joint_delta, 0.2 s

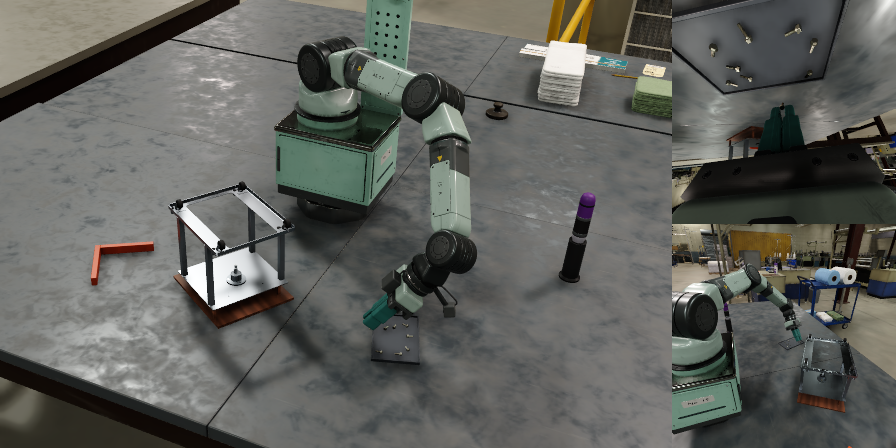R joints -62 79 -33 62 1 62 118, 470 279 55, 19 -59 -79, 94 33 -2, 6. Camera 1627 649 1026, -79 -31 -53, -39 92 4

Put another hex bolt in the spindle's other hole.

R509428519590477454399501
